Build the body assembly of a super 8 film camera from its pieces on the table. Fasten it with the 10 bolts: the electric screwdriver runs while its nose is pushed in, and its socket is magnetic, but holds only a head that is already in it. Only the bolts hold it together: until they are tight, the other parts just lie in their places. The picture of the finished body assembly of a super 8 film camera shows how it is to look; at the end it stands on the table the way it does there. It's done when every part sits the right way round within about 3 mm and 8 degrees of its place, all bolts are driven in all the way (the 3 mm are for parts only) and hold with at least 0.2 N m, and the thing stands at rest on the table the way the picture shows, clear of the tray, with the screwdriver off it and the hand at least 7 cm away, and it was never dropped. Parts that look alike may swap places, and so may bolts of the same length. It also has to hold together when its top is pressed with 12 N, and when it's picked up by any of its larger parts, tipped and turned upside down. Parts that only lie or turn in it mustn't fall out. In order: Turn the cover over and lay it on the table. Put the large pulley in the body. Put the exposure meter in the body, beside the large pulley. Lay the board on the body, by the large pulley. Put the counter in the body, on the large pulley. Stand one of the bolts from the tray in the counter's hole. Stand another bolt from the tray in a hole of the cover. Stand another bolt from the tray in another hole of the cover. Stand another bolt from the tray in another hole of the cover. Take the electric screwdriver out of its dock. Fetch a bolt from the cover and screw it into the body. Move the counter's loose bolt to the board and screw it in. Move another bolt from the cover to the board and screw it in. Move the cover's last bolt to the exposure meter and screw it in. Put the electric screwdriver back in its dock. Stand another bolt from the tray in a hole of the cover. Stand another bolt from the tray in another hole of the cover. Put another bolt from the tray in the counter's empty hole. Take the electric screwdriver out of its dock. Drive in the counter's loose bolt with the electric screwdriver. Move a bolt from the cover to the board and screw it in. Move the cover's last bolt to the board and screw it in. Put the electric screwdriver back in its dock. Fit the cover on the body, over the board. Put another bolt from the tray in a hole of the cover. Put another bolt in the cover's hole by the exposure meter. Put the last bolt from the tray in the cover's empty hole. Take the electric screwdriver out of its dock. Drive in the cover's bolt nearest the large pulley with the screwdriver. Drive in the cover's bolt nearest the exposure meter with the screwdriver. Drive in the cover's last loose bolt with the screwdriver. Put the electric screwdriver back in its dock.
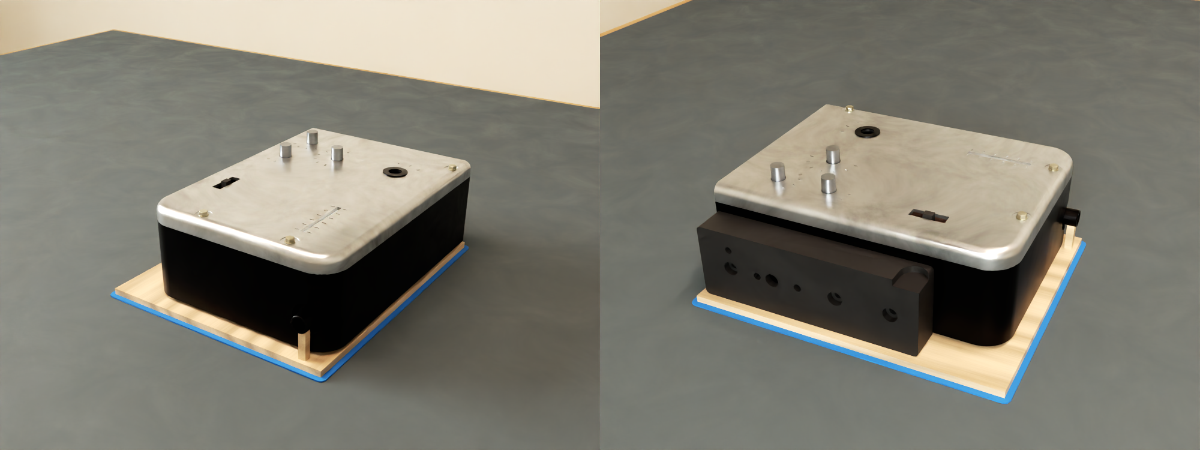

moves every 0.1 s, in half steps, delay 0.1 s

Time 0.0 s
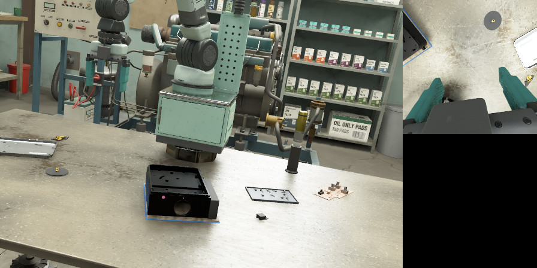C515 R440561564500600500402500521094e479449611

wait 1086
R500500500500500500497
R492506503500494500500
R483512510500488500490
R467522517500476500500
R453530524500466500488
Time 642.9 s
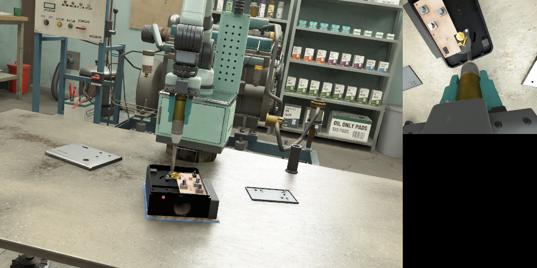C515 R496575543500600500400500508034e499452594

R500506500
R502506501
hold
hold
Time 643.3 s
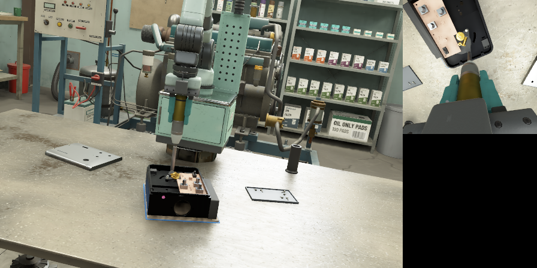C515 R496575543500600500400500508034e499453594

R499506502
hold
R501508503
hold
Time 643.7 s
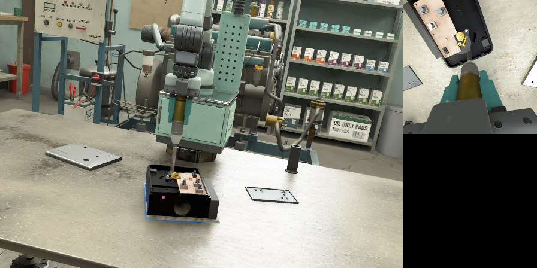C515 R496575543500600500400500508034e499453594

hold
hold
R499508502
hold
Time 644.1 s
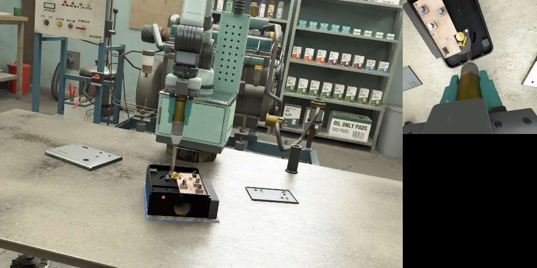C515 R496576543500600500400500508034e499453594

R501508503
hold
hold
R499508502
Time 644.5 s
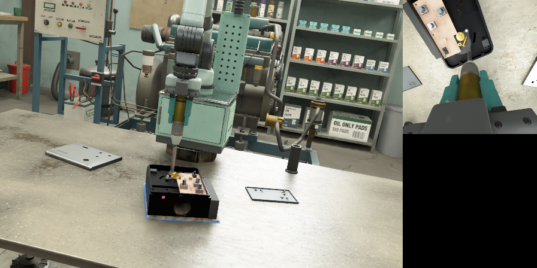C515 R496576543500600500400500508034e499453594

hold
hold
hold
R501508503
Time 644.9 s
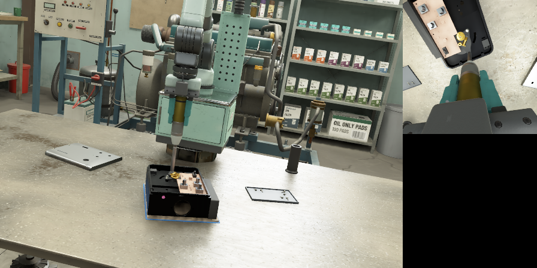C515 R496576543500600500400500508034e499453594

hold
R499510502
hold
R500498500
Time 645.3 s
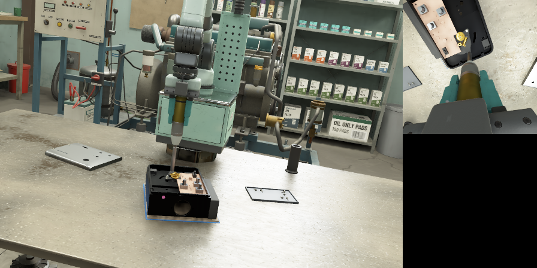C515 R496576543500600500400500508034e499453593

hold
hold
hold
hold
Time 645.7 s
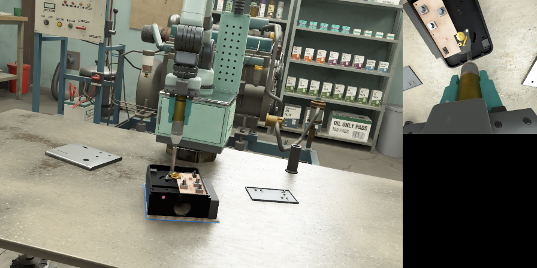C515 R496575543500600500400500508034e499453594

hold
hold
hold
hold
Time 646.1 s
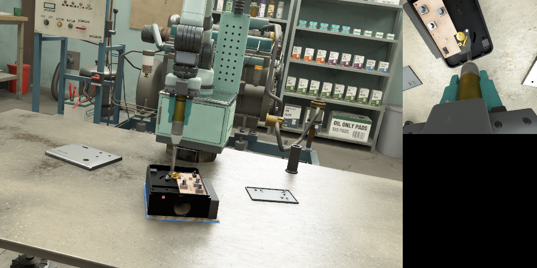C515 R496575543500600500400500508034e499453594

hold
hold
hold
hold
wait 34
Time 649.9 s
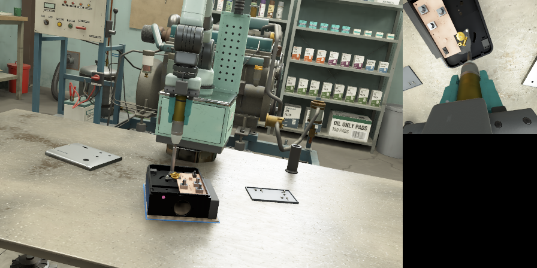C515 R496575543500600500400500508034e499453594

hold
hold
hold
hold
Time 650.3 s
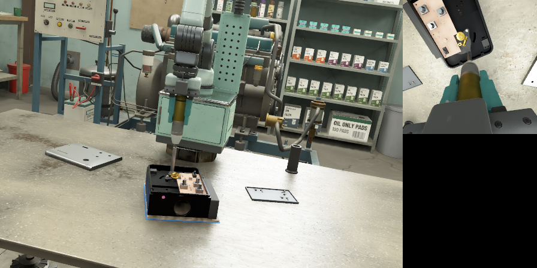C515 R496575543500600500400500508034e499453594

hold
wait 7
R500502500
R500500500
R500494500
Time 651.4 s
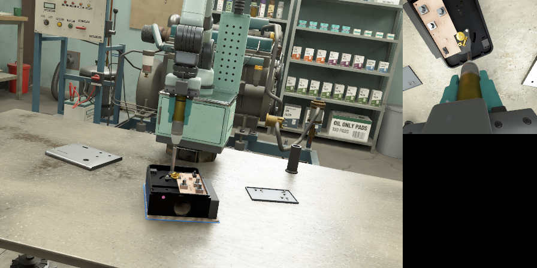C515 R496575543500600500400500508034e499453594

R500486500
R499476493
R499472482
R497476471500498500500
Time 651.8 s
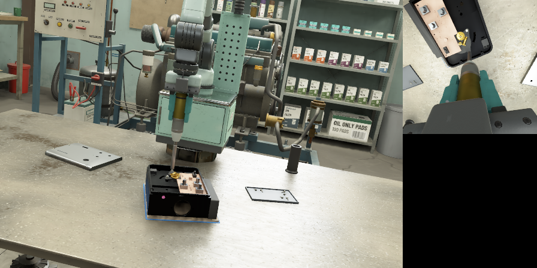C515 R496571541500600500400500508034e499452596

R493482460
R490490452
R490496446
R491502449
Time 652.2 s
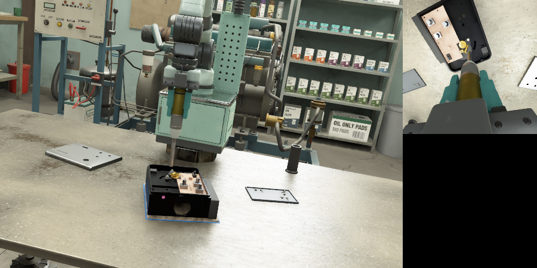C515 R494569532500600500400500507034e498455591

R492504458
R496504472
R498504484
R499502493
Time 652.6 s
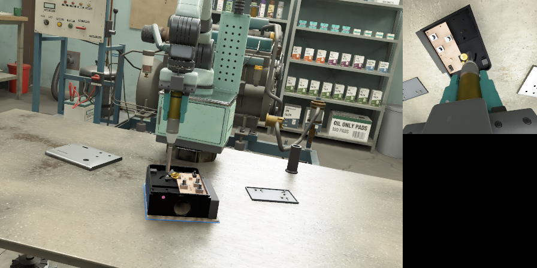C515 R493570525500600500400500507034e498458586

R499500497
hold
hold
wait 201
R502500505
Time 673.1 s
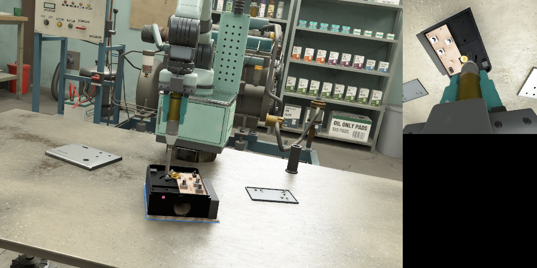C515 R493571524500600500400500507034e498458586

R503502508
R502504510
R502506510
R503506508
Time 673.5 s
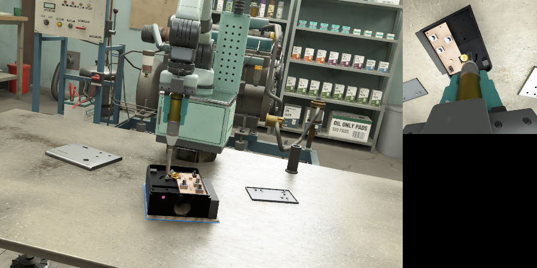C515 R494572526500600500400500507034e498458586

R502506505
R498506504
R497504501
R500504500
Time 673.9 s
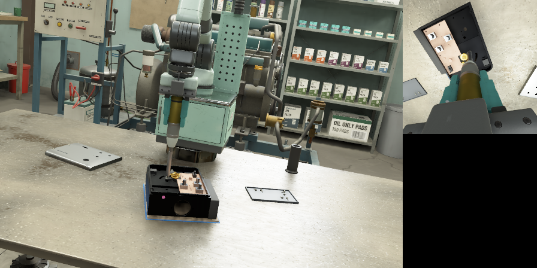C515 R494573527500600500400500507034e498458586

R502506501
R503506503
R501508503
R501508503
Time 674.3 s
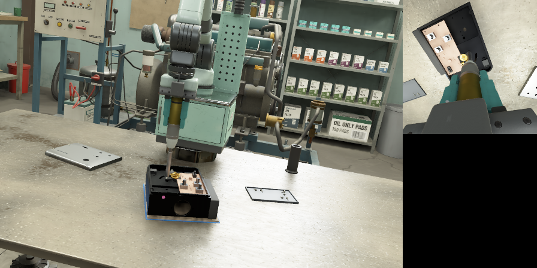C515 R494574527499600500400499507034e498458586

hold
R501506503
hold
R502506505
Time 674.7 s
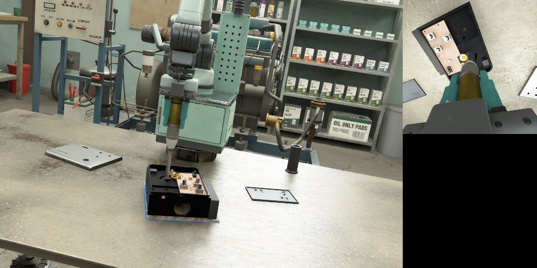C515 R494574527499600500400499507034e499458586

R500506504
R499506502
hold
R500506500
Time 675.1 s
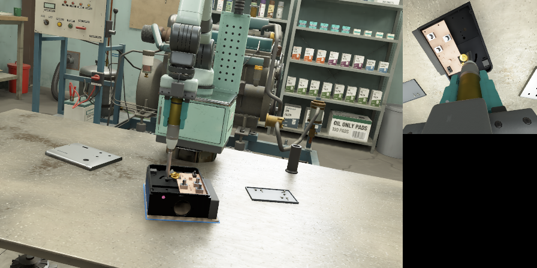C515 R494575527499600499400499507034e498458586

hold
R502506501
R502506501
hold
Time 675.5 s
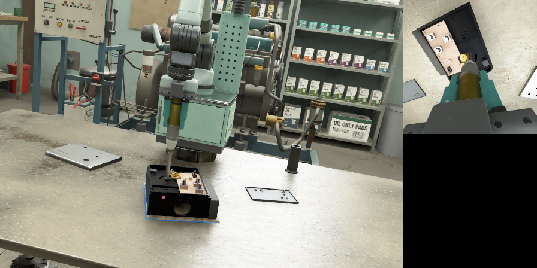C515 R494575527499600500400499507034e498458585

R503506503
hold
hold
R501506503
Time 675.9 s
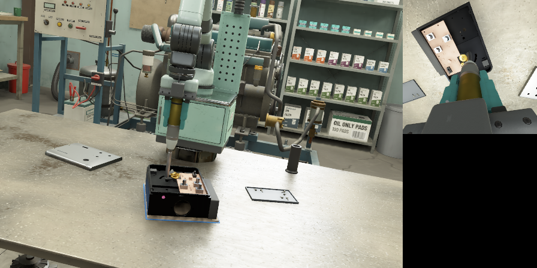C515 R494575527499600499400499507034e499458586

hold
hold
hold
hold
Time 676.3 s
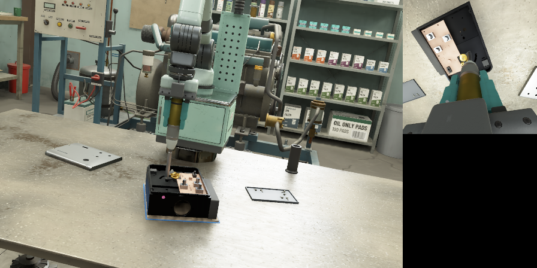C515 R494575527499600499400499507034e498458586

hold
hold
hold
hold
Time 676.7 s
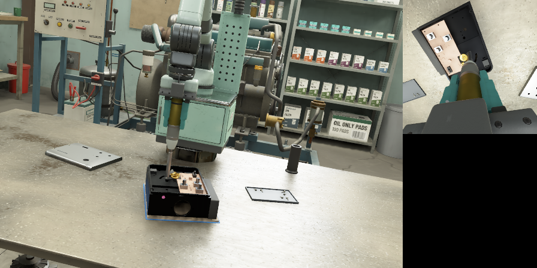C515 R494575527499600499400499507034e498458585

hold
hold
hold
hold
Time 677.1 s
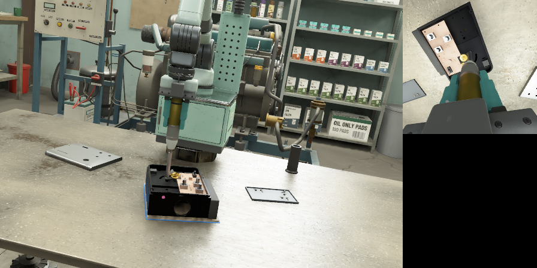C515 R494575527499600499400499507034e498458586

hold
hold
hold
hold
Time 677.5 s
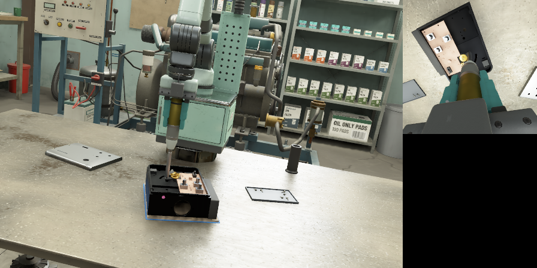C515 R494575527499600499400499507034e498458585

R502508501
hold
hold
hold
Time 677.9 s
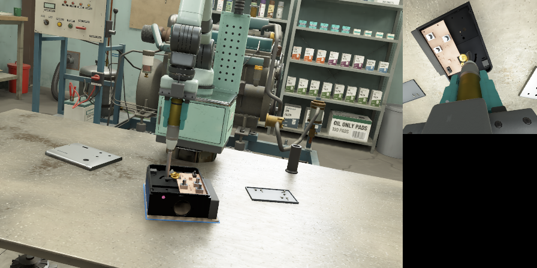C515 R494575527499600500400499507034e498458585

hold
R501508503
R501510503
hold
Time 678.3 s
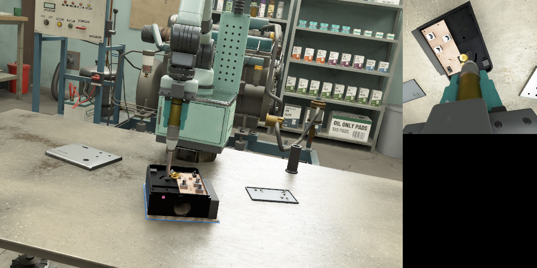C515 R494575527499600499400499507034e498458585

R500498500500500500500
R502498501501500498500
hold
hold
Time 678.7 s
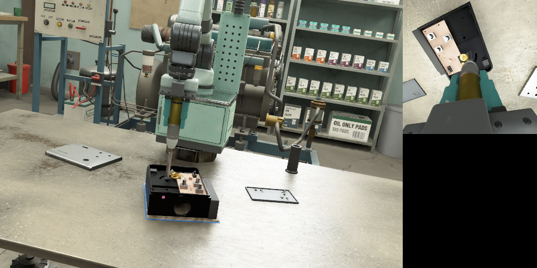C515 R494574527499600499400499507034e498458586

hold
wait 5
R501506503
R501508503
R501510503
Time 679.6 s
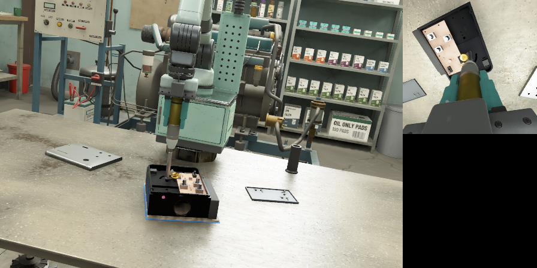C515 R494575527499600499400499507034e498458586

hold
R500506504
hold
R500508504
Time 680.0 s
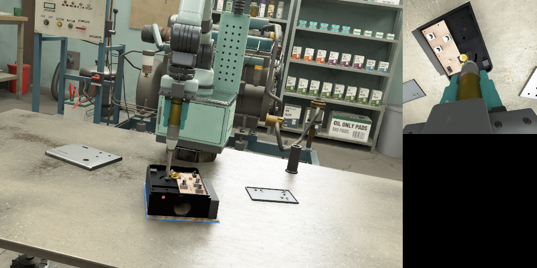C515 R494575528499600499400499507034e498458586

R499508502
hold
R497508501
hold
